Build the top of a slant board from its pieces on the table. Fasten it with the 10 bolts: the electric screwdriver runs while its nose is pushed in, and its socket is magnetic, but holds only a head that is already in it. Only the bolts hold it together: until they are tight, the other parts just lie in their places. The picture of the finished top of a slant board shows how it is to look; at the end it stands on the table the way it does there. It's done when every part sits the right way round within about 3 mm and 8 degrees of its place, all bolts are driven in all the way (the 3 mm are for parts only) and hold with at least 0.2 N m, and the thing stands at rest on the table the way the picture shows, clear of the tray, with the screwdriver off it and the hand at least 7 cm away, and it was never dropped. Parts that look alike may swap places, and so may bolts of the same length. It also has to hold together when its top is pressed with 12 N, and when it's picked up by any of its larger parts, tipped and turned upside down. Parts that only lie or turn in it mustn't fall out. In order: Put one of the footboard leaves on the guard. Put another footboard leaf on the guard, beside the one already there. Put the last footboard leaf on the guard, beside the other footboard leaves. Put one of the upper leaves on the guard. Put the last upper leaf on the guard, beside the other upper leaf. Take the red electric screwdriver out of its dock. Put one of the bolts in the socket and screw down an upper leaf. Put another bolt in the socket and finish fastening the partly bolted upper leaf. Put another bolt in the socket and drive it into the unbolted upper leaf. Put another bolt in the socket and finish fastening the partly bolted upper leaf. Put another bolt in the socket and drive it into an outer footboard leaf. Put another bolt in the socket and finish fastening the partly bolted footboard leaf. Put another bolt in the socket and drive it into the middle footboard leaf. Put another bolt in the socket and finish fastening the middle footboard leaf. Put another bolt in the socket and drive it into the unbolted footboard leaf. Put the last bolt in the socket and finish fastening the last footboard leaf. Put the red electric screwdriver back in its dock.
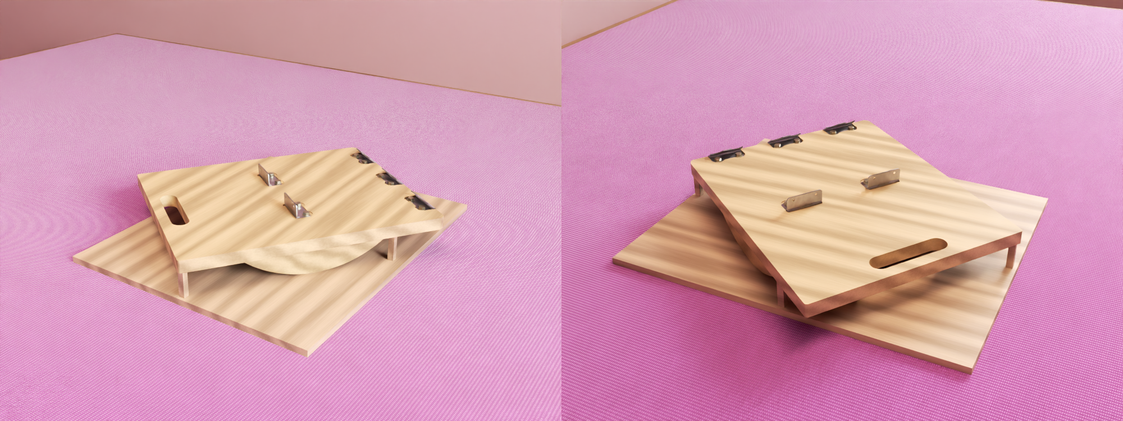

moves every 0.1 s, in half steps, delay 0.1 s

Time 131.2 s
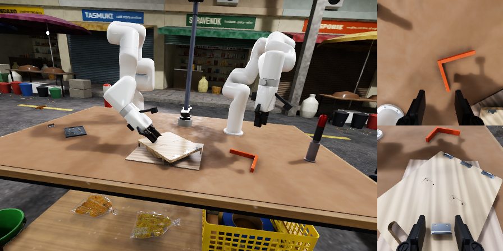C519 R467583441569572493489501401046e422462516 L584554434500600500430500429046e614466533

R501498497503500559500
R501498497503500559500
R499500498504500556500
R499502498505500551500
R498506501504500542500
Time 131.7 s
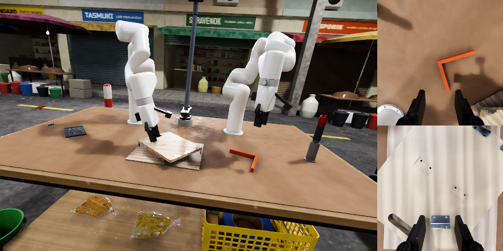C519 R467583441523597498488500401046e425460521 L584554434500600500430500429046e614466533

R495508499501500529500
R497506499502500515500
R500504500501500506500
R500502500
R500502500500500500474
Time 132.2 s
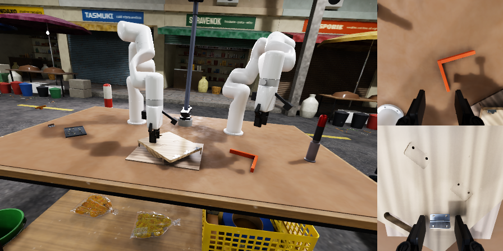C519 R466584441500600500488500401046e429462518 L584554434500600500430500429046e614466533

hold
R500500500
hold
hold
hold
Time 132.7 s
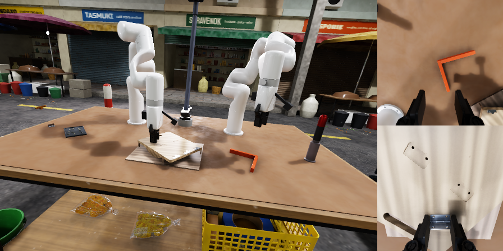C519 R466584441500600500488500401032e429462518 L584554434500600500430500429046e614466533

hold
hold
hold
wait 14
R500498500
R500492500
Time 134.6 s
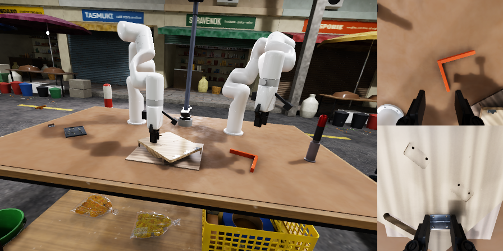C519 R466584441500600500488500401031e429462518 L584554434500600500430500429046e614466533

R502482499501502502500
R506474494501510502500
R513472490504522502500
R518478484507534503500
R525484480507544503500
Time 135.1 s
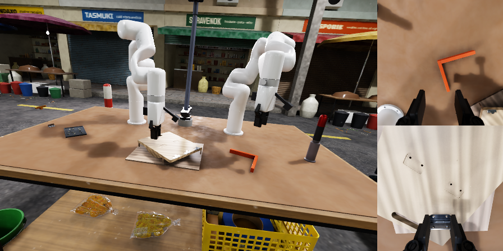C519 R468579439499600502477502403031e428461519 L584554434500600500430500429046e614466533

R530488477508552505500
R530496477507550508500
R529506478507546508500
R522514482503538505500
R514520489502526503500
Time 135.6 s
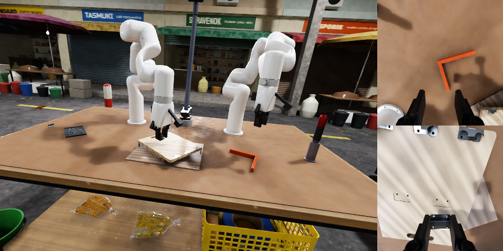C519 R476578433496599510436505423031e434465511 L584554434500600500430500429046e614466533

R510522494501514502500
R505518497
R499512498
hold
hold
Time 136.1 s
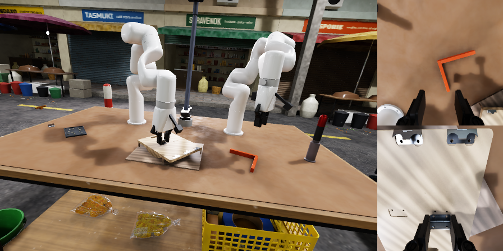C519 R477582432496599511429504429031e437468508 L584554434500600500430500429046e614466533

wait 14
R500502500
R502506499
R501510502
R501508502
R500506500
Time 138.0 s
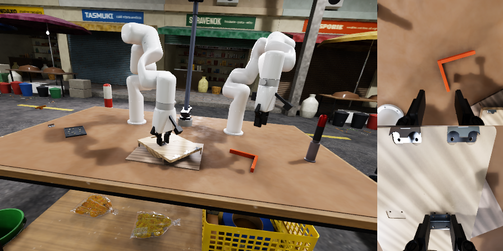C519 R477583432496599511429504429031e437468507 L584554434500600500430500429046e614466533

R500504496
R500502496497500499500
R501502497491500496500
R500502500487500494500
R501502502487500494500
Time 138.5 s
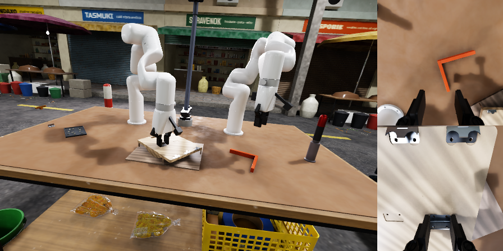C519 R477585432496600508429503429031e437468507 L584554434500600500430500429046e614466533

R501502502490500495500
hold
R502500499499500498514
R502500499500500500512
hold
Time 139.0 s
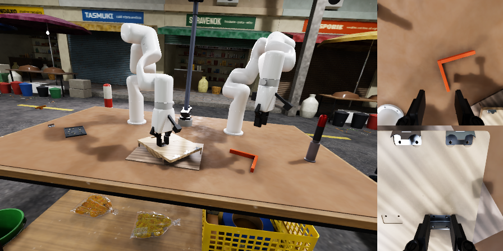C519 R477585432500600501429501429031e436466510 L584554434500600500430500429046e614466533

hold
hold
hold
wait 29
R500496500
R500486500
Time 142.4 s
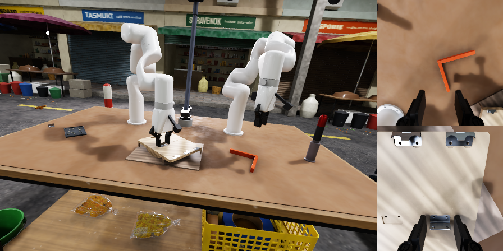C519 R477585432500600500429500429043e436466510 L584554434500600500430500429046e614466533

R496472500500502500500
R489462504500506500503
R469458511500514500500
R449458517500524500500
R429466522500536500500
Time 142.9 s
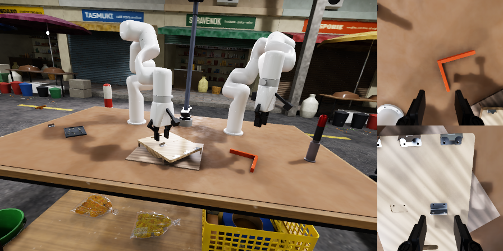C519 R476578433500600500427500432043e432463515 L584554434500600500430500429046e614466533

R415474530500544500500
R404482534503546501500
R400482535502548499500
R398484536500550500500
R401488534501548502500
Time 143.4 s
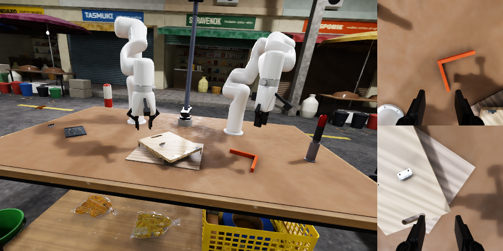C519 R451570442501600500405501468046e420458530 L584554434500600500430500429046e614466533

R399488533503548501500e458500554
R399488533502548499500
R399488533500548500500
R397490534501550502500
R399492533501548502500
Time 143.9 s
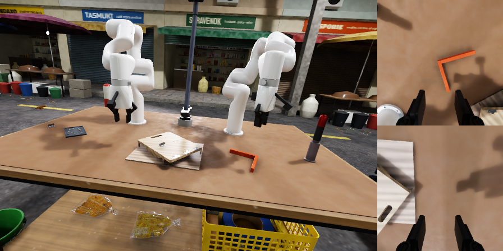C519 R423567451501600500401501513046e409458546 L584554434500600500430500429046e614466533

R400496535501548502500
R400498535501548502500
R399496533500550500500
R402496531500548500500
R399498533503548501500
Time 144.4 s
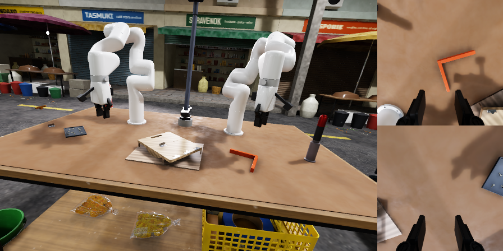C519 R398565460501600500415501553046e409460558 L584554434500600500430500429046e614466533

R399500533503548501500
R397500534501548502500
R400504535501548502500
R395504535501550502500e499496479
R402506531500548500500
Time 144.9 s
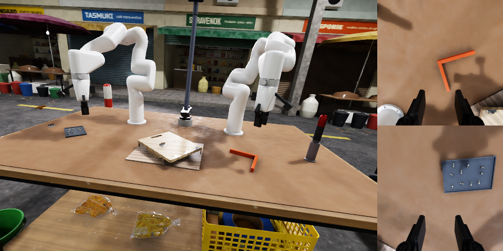C519 R368565471501600500452501588046e412460557 L584554434500600500430500429046e614466533

R397508534498550501500
R403510533501546502500
R399510533501548502500
R401512534501548502500
R400514535501550502500
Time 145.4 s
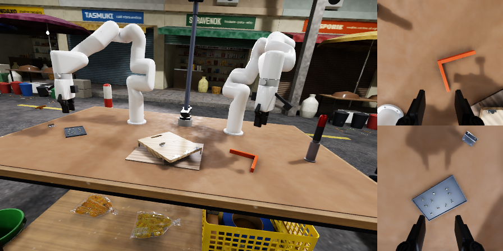C519 R341568480501600500496500600046e409458545 L584554434500600500430500429046e614466533

R403516533500548500500
R400516532498548501500
R405516532499546503500
R419514525501538502500
R440512520500530500500
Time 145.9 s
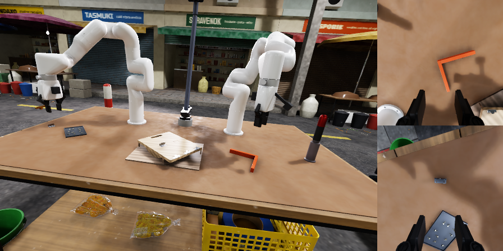C519 R314572490501600499541500591046e402461522 L584554434500600500430500429046e614466533

R457508514498520501500
R478504506499510503500
hold
R499500498500500500500
hold
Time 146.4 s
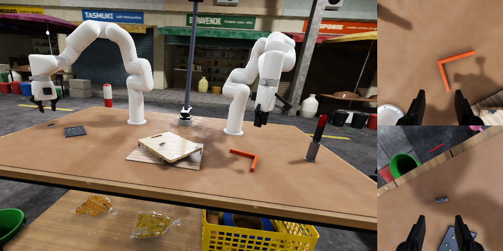C519 R304574493500600499556500583046e397465514 L584554434500600500430500429046e614466533

hold
hold
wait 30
R500502500
R498512504500496500500
R492526507500492500500
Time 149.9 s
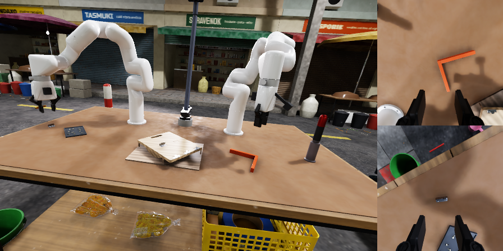C519 R304574493501600499556500583046e396465514 L584554434500600500430500429046e614466533

R490542511500488500500
R489552509500486500500
R491556508500486500500
R494550506500490500500
R497532502499494503500
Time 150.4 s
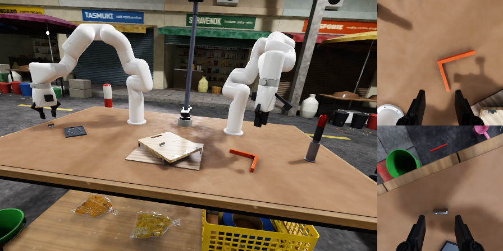C519 R302585495501600500546500589046e391470509 L584554434500600500430500429046e614466533

R500518500
R500508500
hold
hold
hold
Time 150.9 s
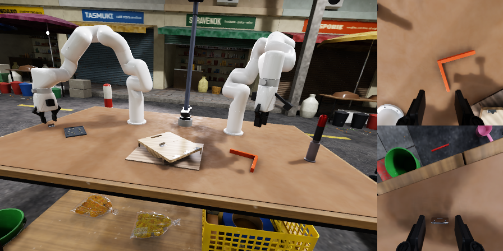C519 R301590496500600499544500590046e388471507 L584554434500600500430500429046e614466533

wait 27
R500498500
R500494500500498500500
R500488500500494500500
R500484500500484500500
R502484499500472500500
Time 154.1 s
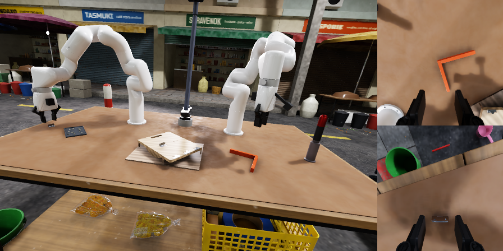C519 R301589496500600499542501591046e389471508 L584554434500600500430500429046e614466533

R502488499500458500500
R504492500502448499500
R504496500502444499500
R503498498499440498500
R503498501499440498500
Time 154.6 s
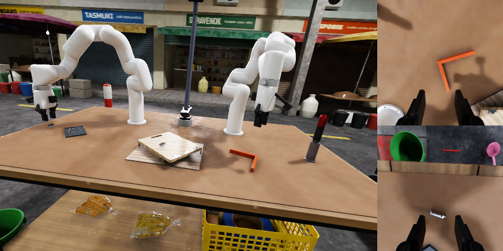C519 R302586495501600500502500600046e390469512 L584554434500600500430500429046e614466533

R503498498500440500500
R504498495500440500500
R503498501500440500500
R502498499500440500500
R503500498500440500500
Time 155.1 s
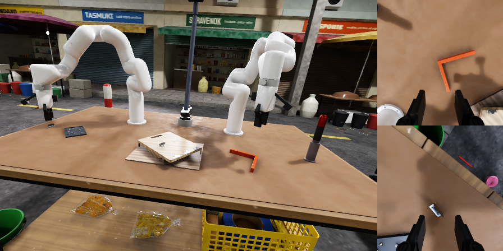C519 R302585495501600500452500588046e389467515 L584554434500600500430500429046e614466533

R505500497500440500500
R503498501500440500500
R503498498500440500500
R503498498500440500500
R503500498499440498500
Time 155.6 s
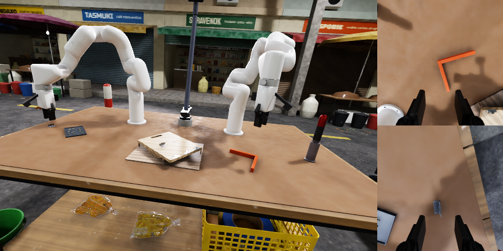C519 R303585495500600501410500543046e389467518 L584554434500600500430500429046e614466533

R503500498499440498500
R503498498498440501500
R505498497498440501500
R504500500500440500500
R503500498500438500500
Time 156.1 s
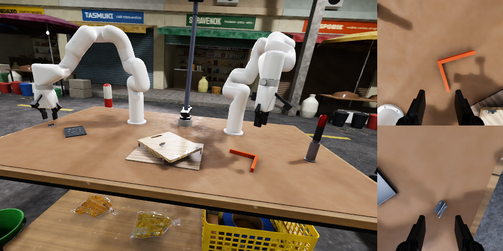C519 R305585494500600500401500487046e389466520 L584554434500600500430500429046e614466533

R503502498500440500500
R504500500500442500500
R504500500500440500500
R502500499500440500500
R502506499500444500500
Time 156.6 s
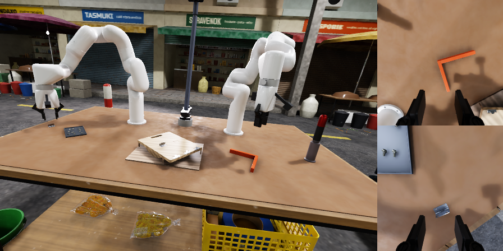C519 R306585494500600500424500435046e389465522 L584554434500600500430500429046e614466533

R503510498500454500500
R502516499500466500500
R501520497500480500500
R503520501500490500500
R503514501
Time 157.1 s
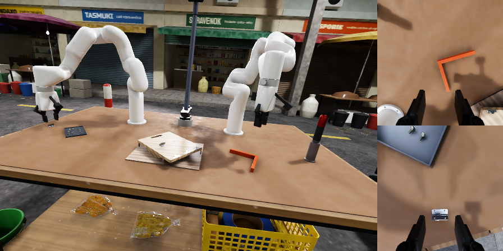C519 R306588493500600500454500411046e387466522 L584554434500600500430500429046e614466533

R498506501
hold
hold
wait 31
R500504500
R500508500
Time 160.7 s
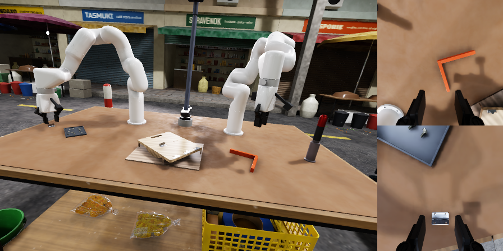C519 R306590493499600500456500410046e386467522 L584554434500600500430500429046e614466533

R500516500
R500524500500498500500
R500524500
R498518501
R498510501
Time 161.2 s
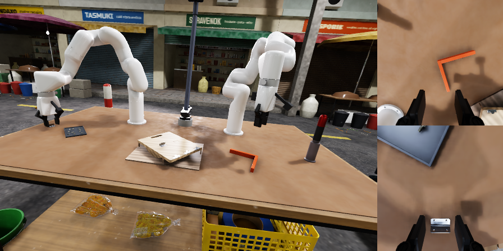C519 R306594493500600500457500410046e384468520 L584554434500600500430500429046e614466533

hold
hold
R500500500500500500474
hold
hold
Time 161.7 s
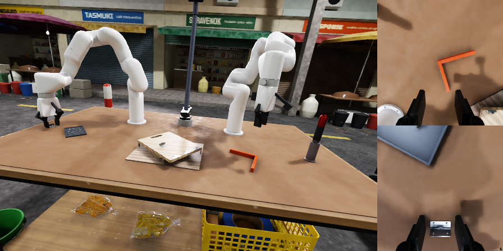C519 R306596493500600500456500410046e383469520 L584554434500600500430500429046e614466533

hold
hold
hold
hold
hold
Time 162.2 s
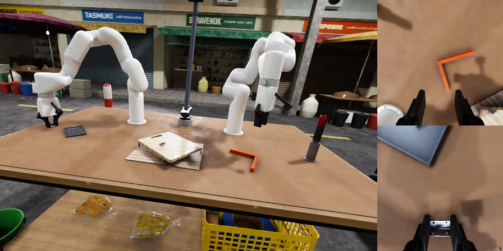C519 R306596493499600500456500410032e383469520 L584554434500600500430500429046e614466533

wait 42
R500496500
R502488499
R509476492501506502500
R521468485501514506500
R540464474503524510500
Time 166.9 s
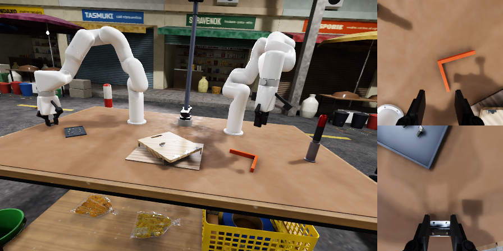C519 R308592492499600501453500411032e385468520 L584554434500600500430500429046e614466533

R557462466504536514500
R571468455503544517500
R578472451502548520500
R584474449501550521500
R585476451499552522500
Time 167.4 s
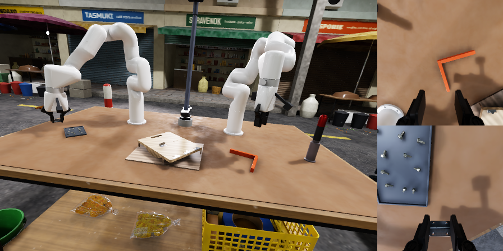C519 R325583481484599506424492435032e400461525 L584554434500600500430500429046e613466533

R587480455496552521500
R589480454495550522500
R591482457493552523500
R590484460491550524500
R593484460489550525500
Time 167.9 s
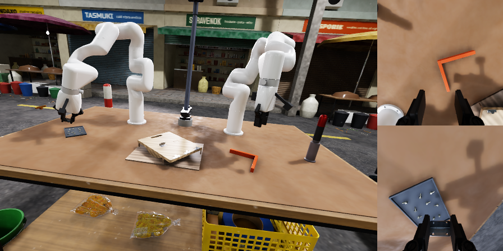C519 R349578469468594513407471478032e411458533 L584554434500600500430500429046e613466533

R592486463488548526500
R598488462486548527500
R595488464484548528500
R596492466483546526500
R596494470482544527500
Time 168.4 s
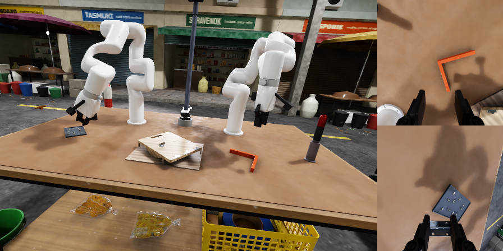C519 R372574459453586518416450520032e416458532 L584554434500600500430500429046e613466533

R600494472480544529500
R601496474478542530500
R600498477476542531500
R602498476475540532500
R599498478475538532500
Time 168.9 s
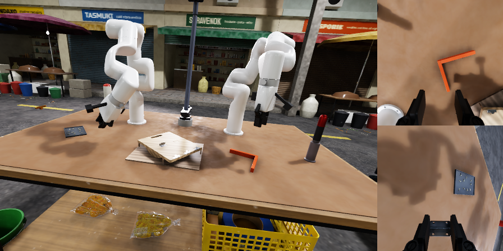C519 R402573451438575524451439563032e419460519 L584554434500600500430500429046e613466533

R599502482473538533500
R598504485471536534500
R602506487471534534500
R603506489469532533500
R602508490469530533500
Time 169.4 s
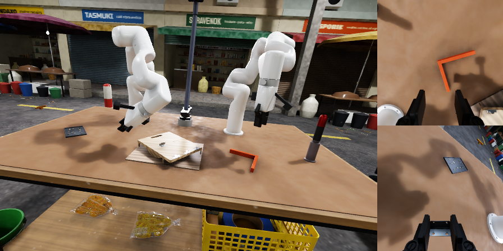C519 R430573446426561529495451587032e428470500 L584554434500600500430500429046e613466533

R603512492468528536500
R600512496466528537500
R595514499467524534500
R589516500467520531500
R573522501474516527500
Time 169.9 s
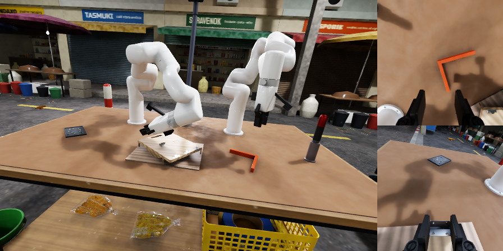C519 R457576445417545533529485594032e448489488 L584554434500600500430500429046e613466533

R551524500482512520500
R527524498488508512500
R511522498
R501518497498500501500
R499514498
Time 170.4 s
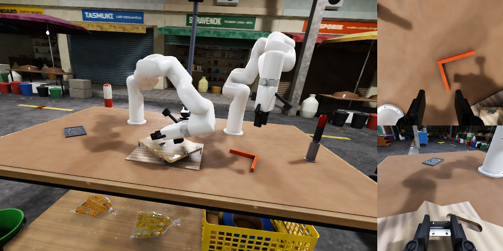C519 R467582445414538534537501593032e461505486 L584554434500600500430500429046e613466533

R500508500
R499502498499500498515
R499500498500500500511
R500500500500500500500
hold
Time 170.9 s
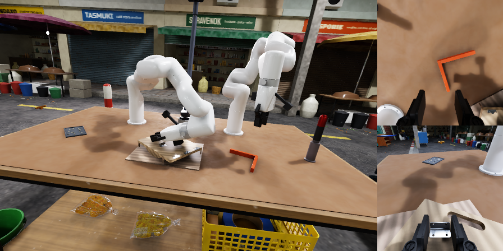C519 R467584444414538534537501593038e461506485 L584554434500600500430500429046e613466533

hold
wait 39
R500498500499500498503
R500496500498500497500
R499494498497500490500
R498494501493500481500
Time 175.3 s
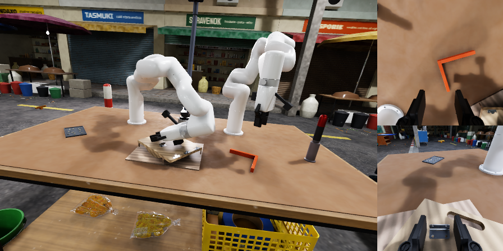C519 R467583444414540533537501593045e460504486 L584554434500600500430500429046e613466533

R497494499488500468500
R498496501484500454500
R496500500480500444500
R498500501478500441500
R499500503478500441500
